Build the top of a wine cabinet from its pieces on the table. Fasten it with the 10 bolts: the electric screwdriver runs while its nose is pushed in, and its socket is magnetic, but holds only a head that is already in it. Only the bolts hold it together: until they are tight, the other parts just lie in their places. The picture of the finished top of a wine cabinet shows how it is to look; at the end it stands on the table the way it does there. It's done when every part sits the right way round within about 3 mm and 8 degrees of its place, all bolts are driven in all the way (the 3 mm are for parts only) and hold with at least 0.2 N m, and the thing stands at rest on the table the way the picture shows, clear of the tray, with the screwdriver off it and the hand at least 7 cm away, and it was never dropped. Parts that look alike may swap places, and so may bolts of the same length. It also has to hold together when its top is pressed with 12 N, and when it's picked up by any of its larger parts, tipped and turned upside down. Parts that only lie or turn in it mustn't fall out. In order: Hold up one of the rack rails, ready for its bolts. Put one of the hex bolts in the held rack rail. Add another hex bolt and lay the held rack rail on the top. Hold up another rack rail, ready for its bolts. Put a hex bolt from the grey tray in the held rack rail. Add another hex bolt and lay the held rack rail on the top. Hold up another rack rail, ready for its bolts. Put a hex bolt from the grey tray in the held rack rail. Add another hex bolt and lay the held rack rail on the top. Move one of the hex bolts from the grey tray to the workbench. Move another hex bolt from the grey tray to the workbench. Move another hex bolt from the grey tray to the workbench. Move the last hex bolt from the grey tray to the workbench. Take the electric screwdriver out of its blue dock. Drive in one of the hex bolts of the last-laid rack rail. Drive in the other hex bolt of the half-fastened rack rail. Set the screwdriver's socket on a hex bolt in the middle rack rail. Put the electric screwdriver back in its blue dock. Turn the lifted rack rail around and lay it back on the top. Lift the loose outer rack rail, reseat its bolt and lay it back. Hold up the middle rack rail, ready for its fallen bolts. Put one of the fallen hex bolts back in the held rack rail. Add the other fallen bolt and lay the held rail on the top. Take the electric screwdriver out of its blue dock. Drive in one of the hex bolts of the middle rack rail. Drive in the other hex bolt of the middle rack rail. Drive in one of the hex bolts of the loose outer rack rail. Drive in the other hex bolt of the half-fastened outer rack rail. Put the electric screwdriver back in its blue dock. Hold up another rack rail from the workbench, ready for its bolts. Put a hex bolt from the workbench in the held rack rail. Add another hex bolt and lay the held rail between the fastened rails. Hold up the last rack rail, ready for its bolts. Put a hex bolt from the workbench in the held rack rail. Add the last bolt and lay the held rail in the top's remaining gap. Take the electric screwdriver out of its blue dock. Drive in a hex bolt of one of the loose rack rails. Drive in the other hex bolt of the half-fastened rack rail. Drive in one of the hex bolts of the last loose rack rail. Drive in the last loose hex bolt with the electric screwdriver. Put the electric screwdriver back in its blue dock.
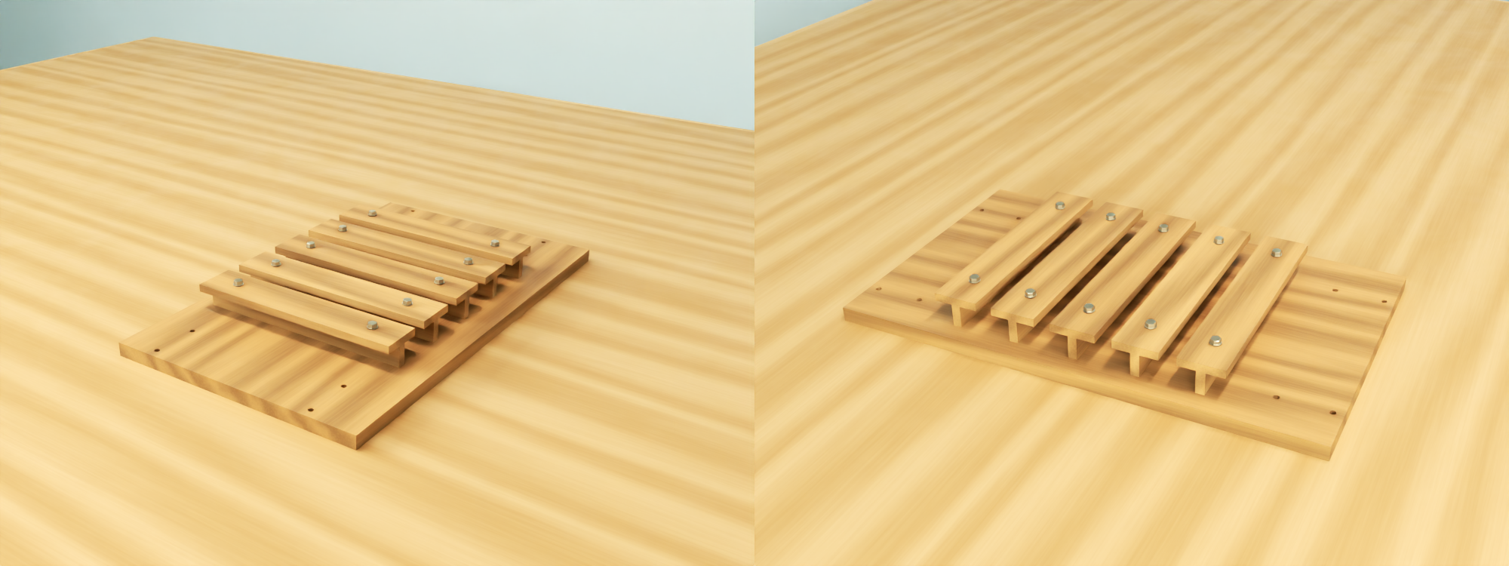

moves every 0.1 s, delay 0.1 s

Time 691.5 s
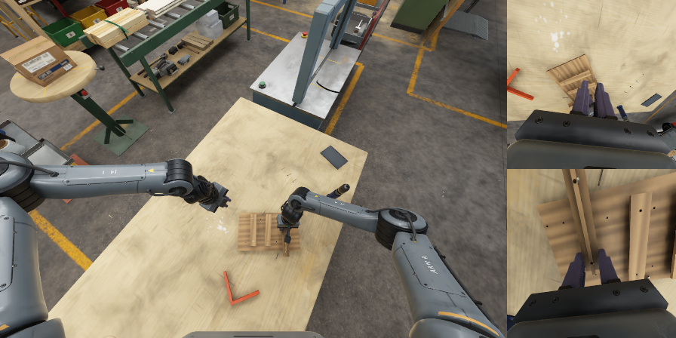C564 R538725278502599483400502500028e594615265 L471669296528596508550478584014e388565276 E500564

hold
hold
hold
hold
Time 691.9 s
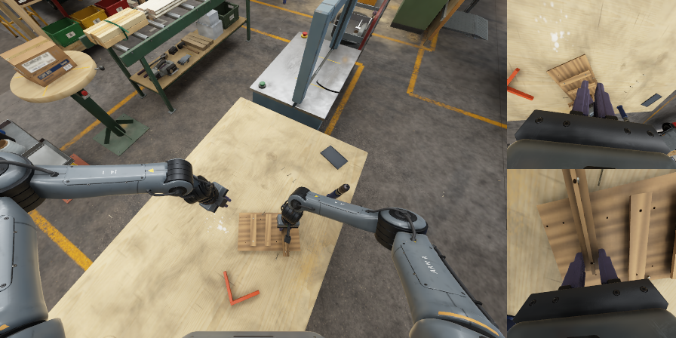C564 R538725278502599483400502500028e594615265 L471669296528596508550478584014e388565276 E500564

hold
hold
hold
hold
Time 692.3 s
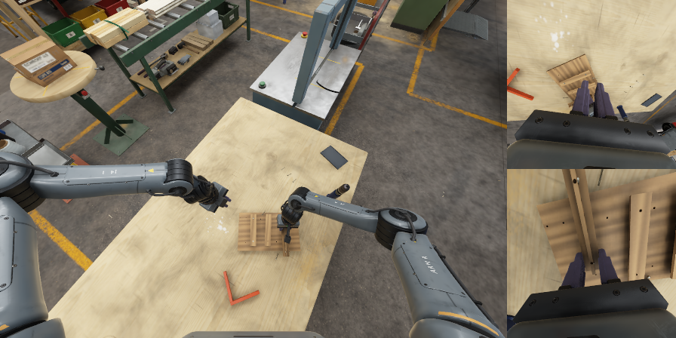C564 R538725278502599483400502500028e594615265 L471669296528596508550478584014e388565276 E500564

hold
hold
hold
hold
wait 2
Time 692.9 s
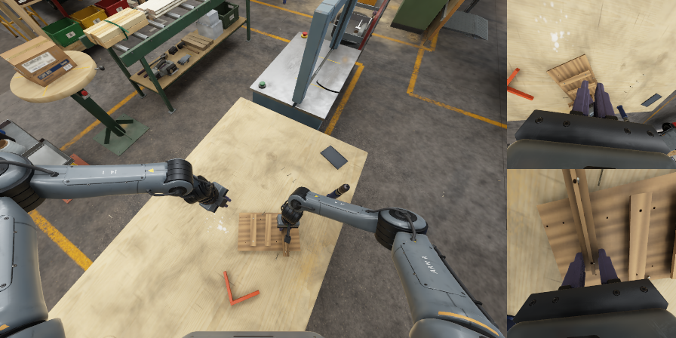C564 R538725278502599483400502500028e594615265 L471669296528596508550478584014e388565276 E500564

hold
hold
hold
hold
hold
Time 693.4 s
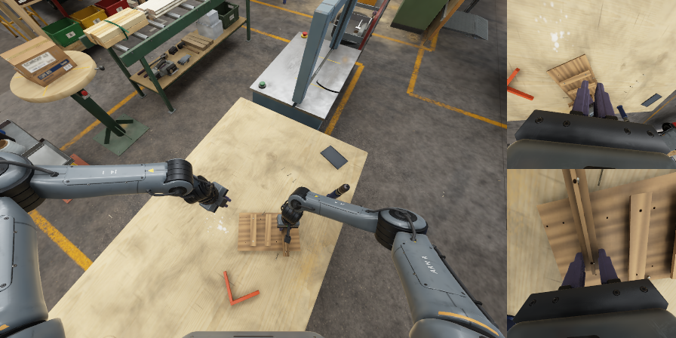C564 R538725278502599483400502500028e594615265 L471669296528596508550478584014e388565276 E500564

hold
hold
hold
hold
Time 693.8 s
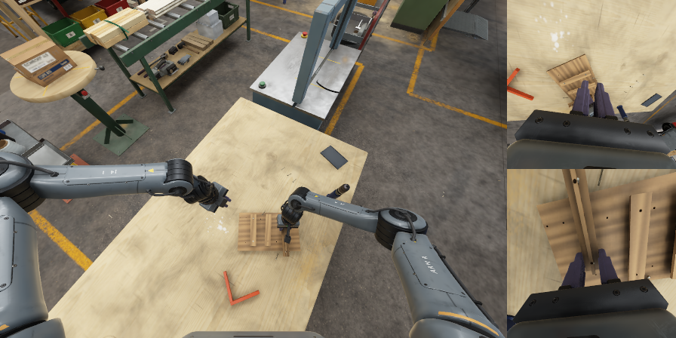C564 R538725278502599483400502500028e594615265 L471669296528596508550478584014e388565276 E500564

hold
hold
hold
hold
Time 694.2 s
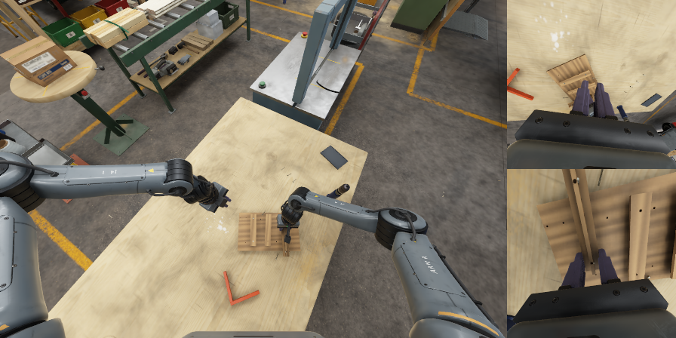C564 R538725278502599483400502500028e594615265 L471669296528596508550478584014e388565276 E500564

hold
hold
hold
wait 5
R500499500 L499500499499499499500
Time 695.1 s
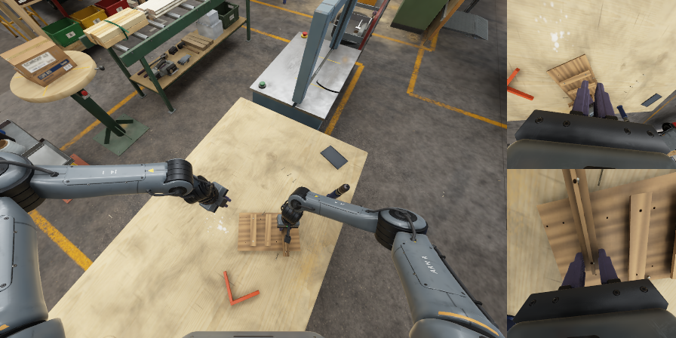C564 R538725278502599483400502500028e594615265 L471669296528596508550478584014e388565276 E500564

R500497500 L499501498497498498500
R500492500 L497504495494496497500
R500487501 L496505493491493496500
R500482501e506490504 L494506491488491494500
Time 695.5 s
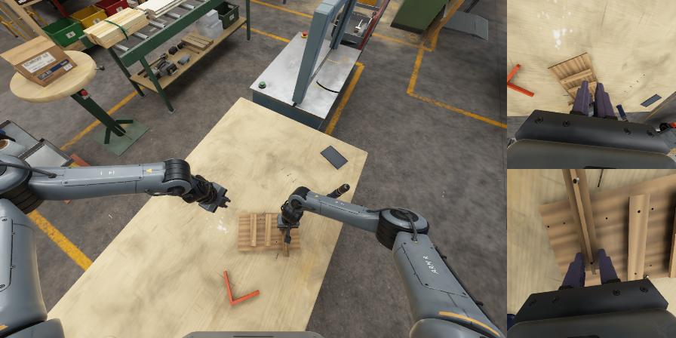C564 R538722278501599483400502500028e596614265 L470670295531595503545483588014e386567274 E500564

R500477500 L493507491486490492500
R498475499500500502500 L494507490485489492500
R495475499501500504500 L494507489485489492500
R487480498502499508500 L494507490486489492500
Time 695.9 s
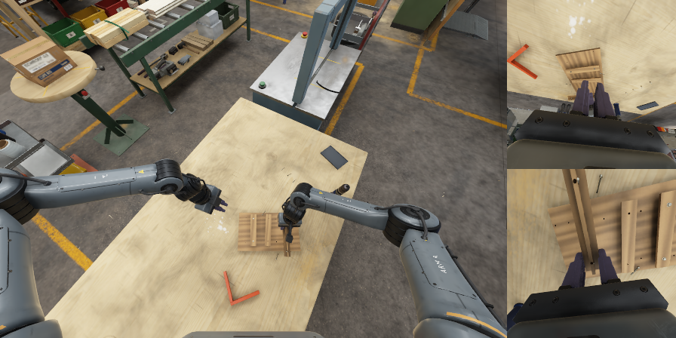C564 R537712278499599484400499500028e600609266 L467673291542590489529498596014e380572269 E500564

R479485498504498513500 L493507491485489492500
R472490497506498517500 L493506490485490492500
R468494497507498520500 L494506491486490492500
R465495498508498522500e518504480 L494506491486489493500
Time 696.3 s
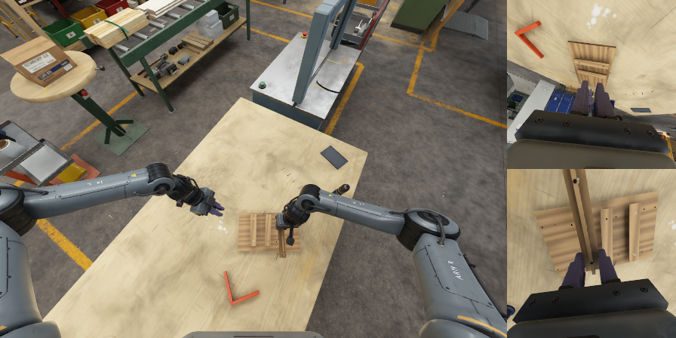C564 R526706277479597490402479497028e608610260 L465676287555580478514517597014e376577264 E500564

R464494499508498523500 L494506491485489492500
R465494498508497523500 L494506491485489492500
R465493498508497523500 L493506491486489492500
R466493497508498523500 L493506491486490492500
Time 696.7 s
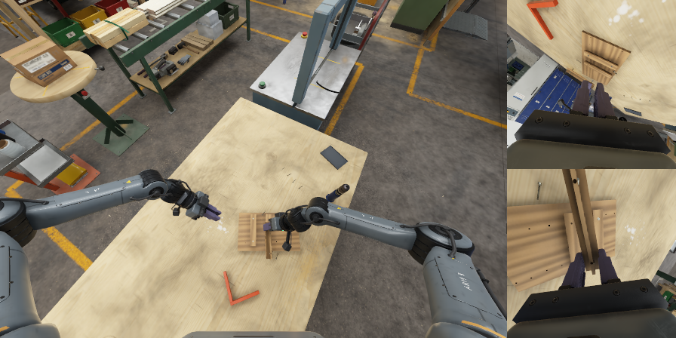C564 R510704276448586499415449489028e613613252 L462678283568567472501538592014e372583258 E500564

R467493497508498523500 L493506492485490492500
R468492498508498523500e498514487 L494505492485489492500
R467491498509498523500 L494506493486489492500e496512490
R467491498509498523500 L493506493486489493500
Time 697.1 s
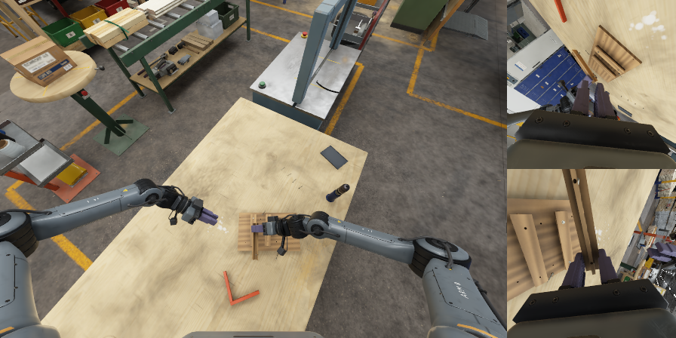C564 R495700276422563506438425479028e612620246 L459681279581551471493558581014e370589254 E500564

R467491497508498523500 L493505493485489492500
R468492496508498522500 L493506493485489492500
R468492496508498522500 L493506493486489492500
R469491497508498522500 L493505493487490493500
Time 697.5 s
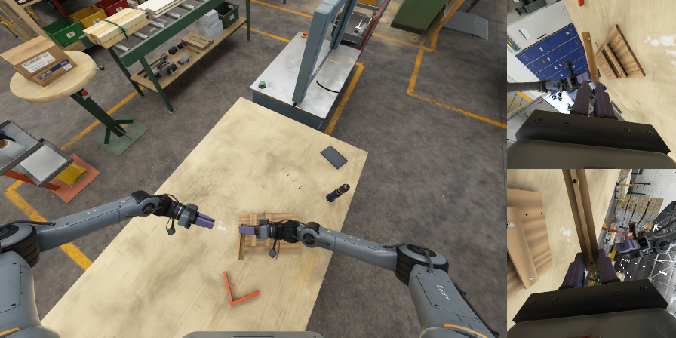C564 R480695274406532508467411467028e603629241 L456683277590535475489576564014e369595247 E500564

R469491496507498522500 L493505494488491494500
R471491496507498521500 L495504497490493495500
R475491497507498519500 L497503497493495496500
R481493498505498515500
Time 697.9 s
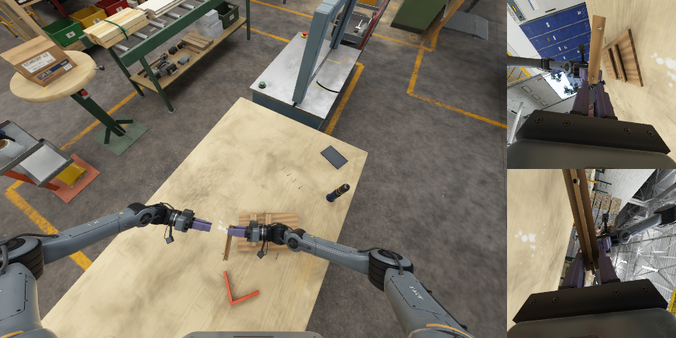C564 R467690272400499507498410457028e588638239 L453685275596523482489586549014e369600242 E500564

R487496498503499510500 L500500500499499499500
R493498499502500505500
hold
hold
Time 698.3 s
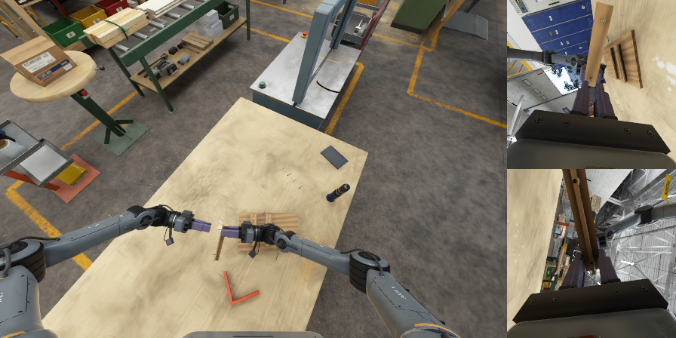C564 R462688272401485505511413453028e581640238 L453685274596521483489588547014e369600242 E500564

R500500500
hold
hold
hold
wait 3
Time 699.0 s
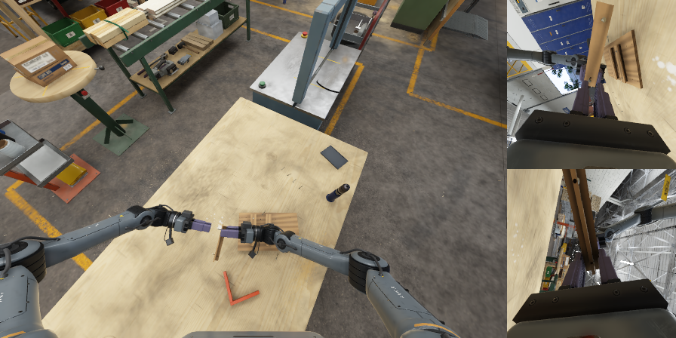C564 R462688272401486505510413453028e581640238 L453685275596521483489587547014e369600242 E500564

hold
hold
hold
hold
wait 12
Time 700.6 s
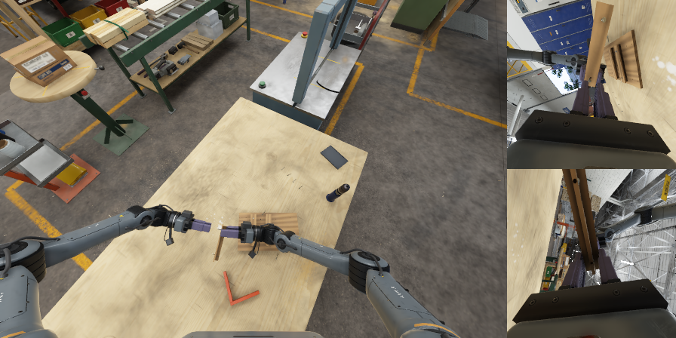C564 R462688272401486505510413453028e581640238 L453685274596521483489587547014e369600242 E500564

hold
hold
hold
hold
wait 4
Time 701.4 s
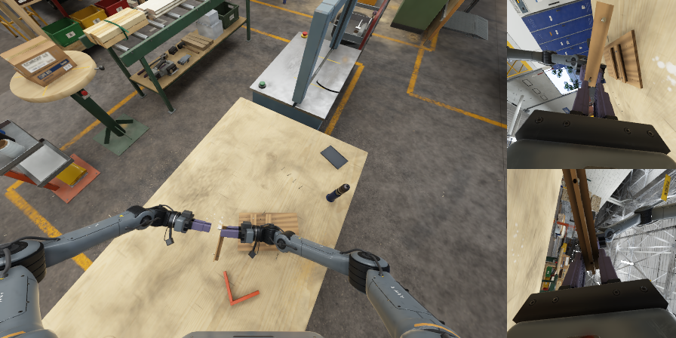C564 R462688272401486505510413453028e581640238 L453685274596521483489587547014e369600242 E500564

hold
hold
hold
hold
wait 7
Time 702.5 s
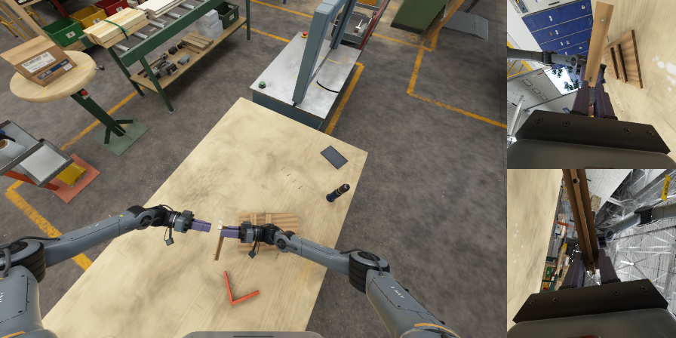C564 R462688272401486505510413453028e581640238 L453685274596521483489587547014e369600242 E500564

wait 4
L501500500
L503500500
L506500500
L510499500
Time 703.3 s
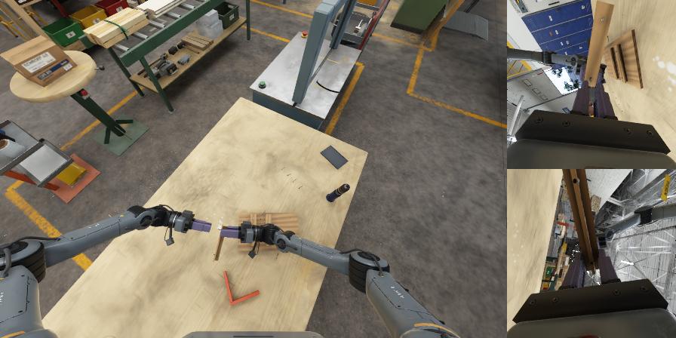C564 R462688272401486505510413453028e581640238 L454685275596521483489587547014e369601242 E500564

L512499499500500501500
L511500499
L507500500
hold
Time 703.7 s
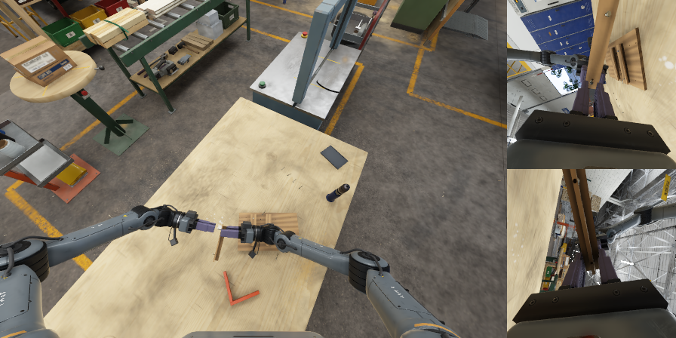C564 R462688272401486505510413453028e581640238 L458685274596522483489587547014e370601243 E500564

hold
L500500500
hold
hold
hold
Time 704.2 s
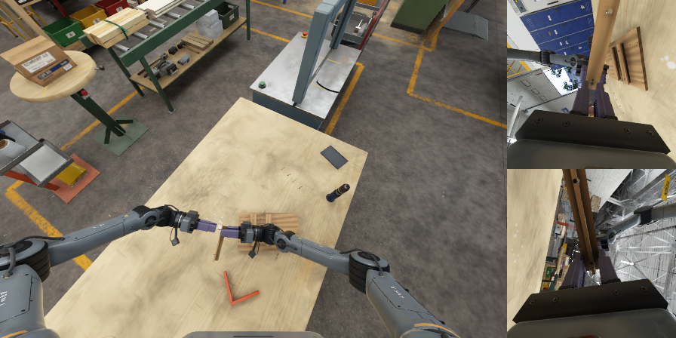C564 R462688272401486505510413453028e581640238 L459685274596522483488587547014e370602243 E500564

hold
hold
hold
hold
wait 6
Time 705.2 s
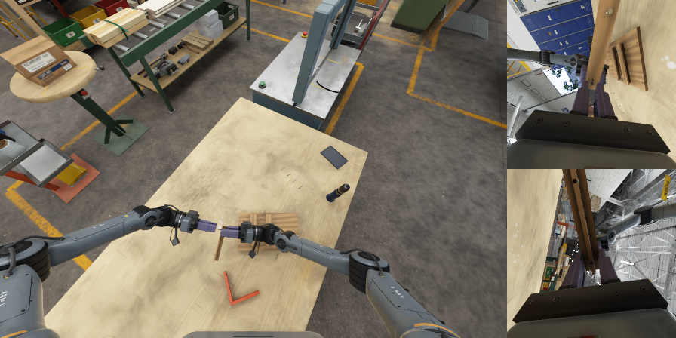C564 R462688272401486505510413453028e581640238 L459685274596522483488587547014e370602243 E500564

hold
hold
hold
hold
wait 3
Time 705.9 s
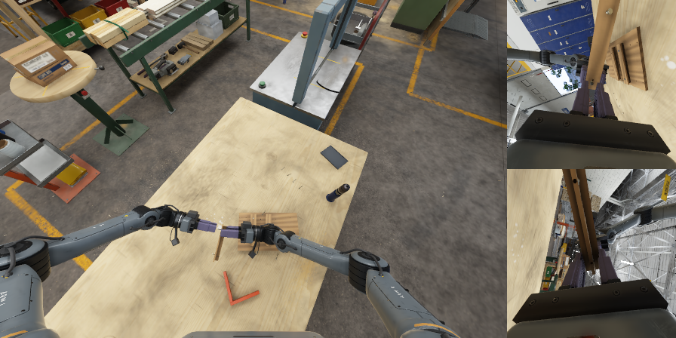C564 R462688272401486505510413453028e581640238 L459685274596522483488587547014e370602243 E500564

hold
hold
hold
hold
hold
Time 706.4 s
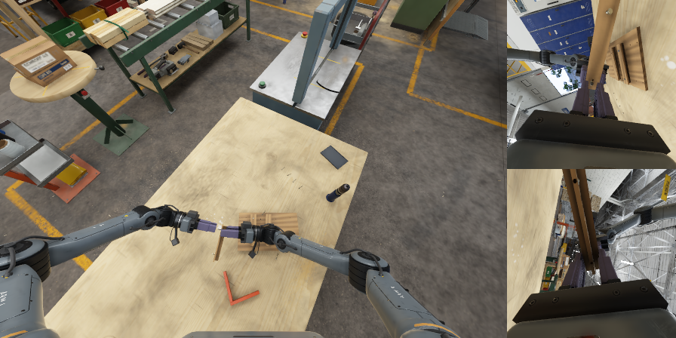C564 R462688272401486505510413453028e581640238 L459685274596522483488587547014e370602243 E500564

hold
hold
hold
hold
hold
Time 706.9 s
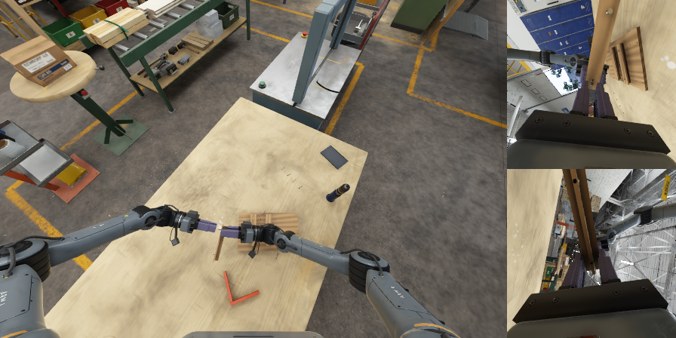C564 R462688272401486505510413453028e581640238 L459685274596522483488587547014e370602243 E500564

hold
hold
hold
hold
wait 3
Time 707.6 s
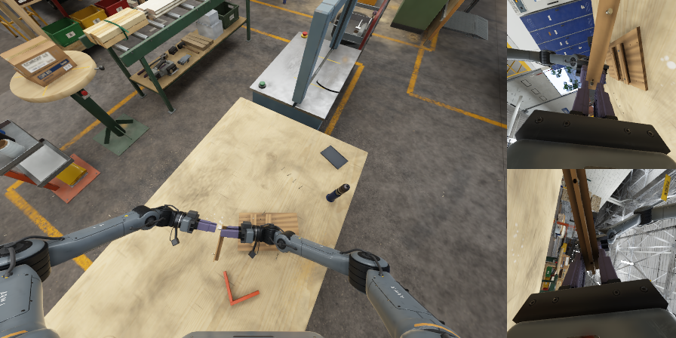C564 R462688272401486505510413453028e581640238 L459685274596522483488587547014e370602243 E500564

hold
hold
hold
hold
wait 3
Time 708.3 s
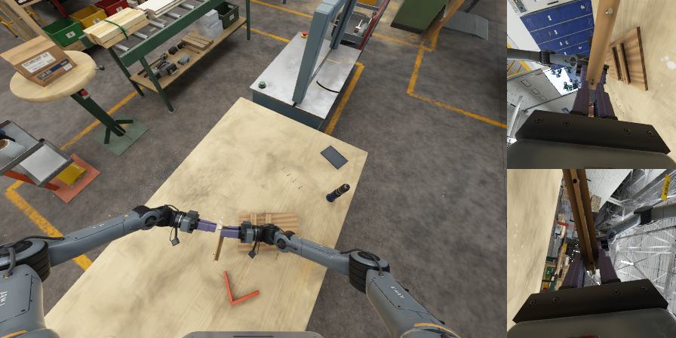C564 R462688272401486505510413453028e581640238 L459685274596522483488587547014e370602243 E500564

hold
hold
L501500500
L502500500
L504501499
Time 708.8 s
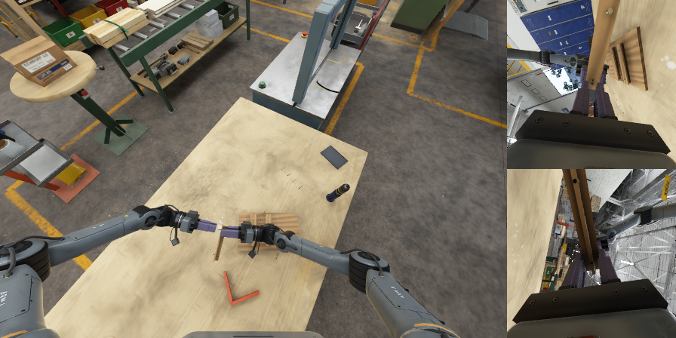C564 R462688272401486505510413453028e581640238 L459685274596522483488587547014e370602243 E500564

L506501499
L507501499
L506502499
L505502499
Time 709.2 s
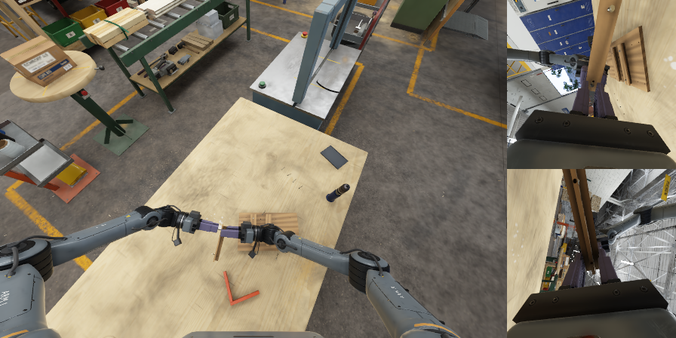C564 R462688272401486505510413453028e581640238 L462685274596522483489587547014e370603243 E500564

L505501499
L504500499
hold
hold
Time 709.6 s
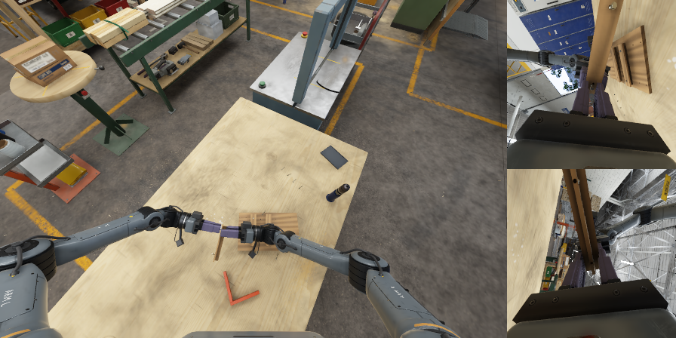C564 R462688272401486505510413453028e581640238 L463686274596522483489587547014e371603243 E500564

hold
hold
hold
hold
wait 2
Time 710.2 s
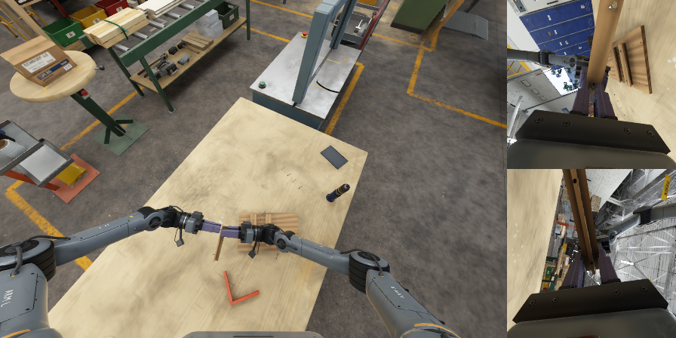C564 R462688272401486505510413453028e581640238 L463686274596522483488587547014e371603243 E500564

hold
hold
hold
hold
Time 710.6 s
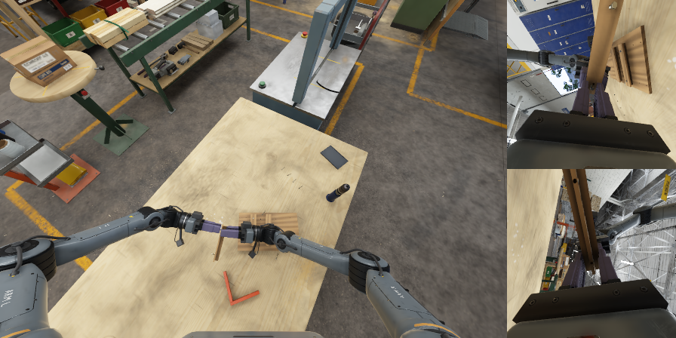C564 R462688272401486505510413453028e581640238 L463686274596522483488587547014e371603243 E500564

L500500500500500500486
hold
hold
hold
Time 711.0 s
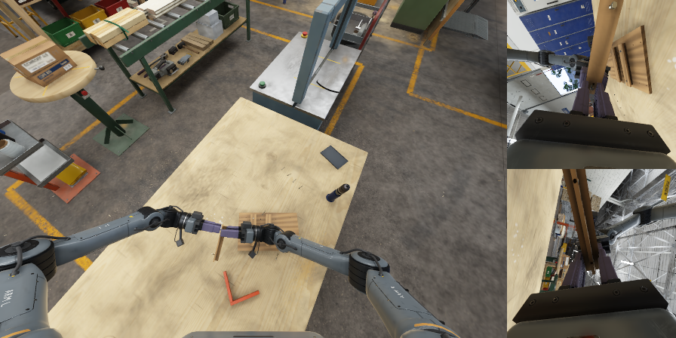C564 R462688272401485505510413453028e581640238 L463686274596522483488587547007e371603243 E500564

hold
hold
hold
hold
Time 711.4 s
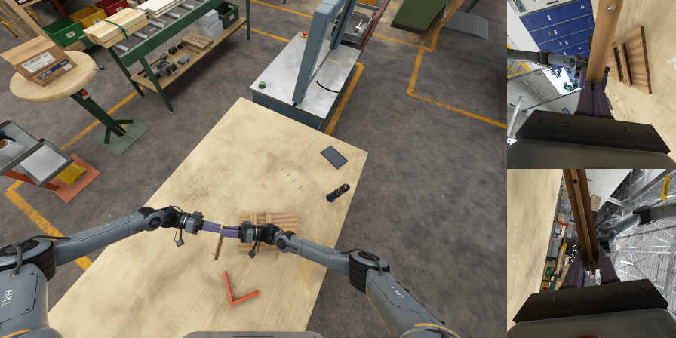C564 R462688272401485505510413452028e581640238 L463686274596522483488587547006e371603243 E500564

hold
hold
hold
hold
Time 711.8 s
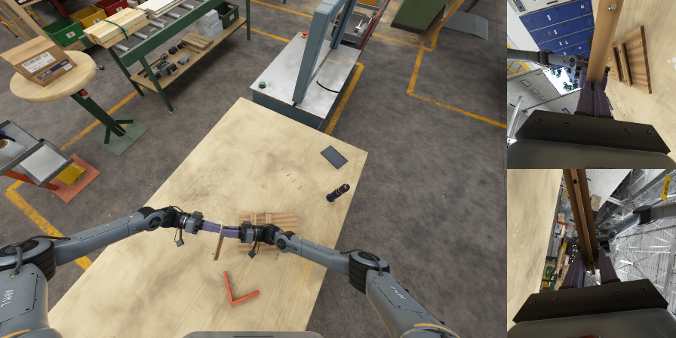C564 R462688272401485505510413452028e581640238 L463686274596522483488587547006e371603243 E500564

R500501499500499500500
hold
hold
hold
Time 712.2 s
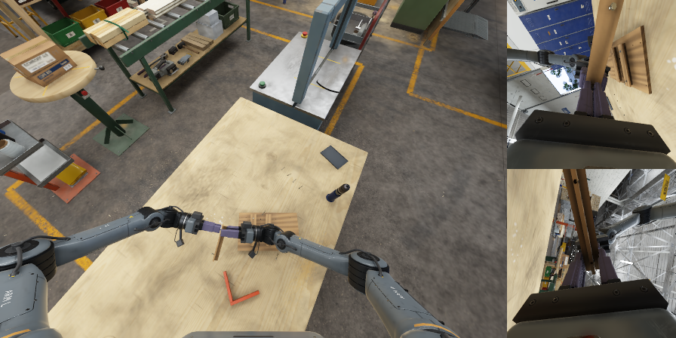C564 R462688272401485505511413452028e581640238 L463686273596522483488587547006e371603243 E500564

hold
hold
hold
hold
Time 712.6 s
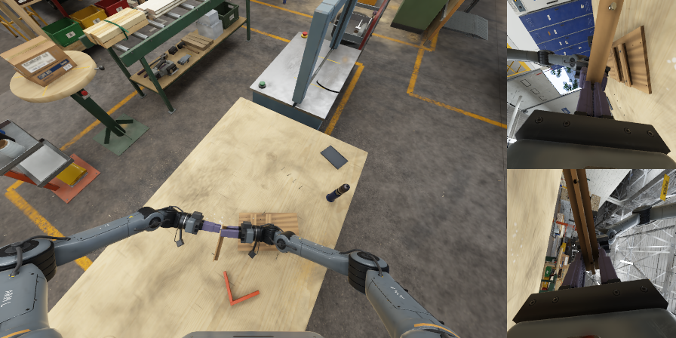C564 R462688272401485505511413452028e581640238 L463686274596522483488587547006e371603243 E500564

hold
hold
hold
hold
